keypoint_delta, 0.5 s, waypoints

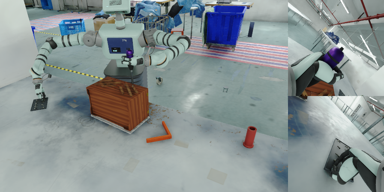R -726 748 1330, 14 99 7, 4 7 -100, 0, tips 15 32 90, 16 47 91, 6 38 53. L -131 387 1106, -89 -4 45, 45 0 89, 0, tips 14 -26 104, 16 -32 99, 5 -37 70. Base. Camera 750, -2 49 87, 100 4 0

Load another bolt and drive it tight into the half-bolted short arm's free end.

R490500486498501497505499488t501504498i501495498m500500500 L500499500499501501499501501t504480493i503514490m500501492 B500500500
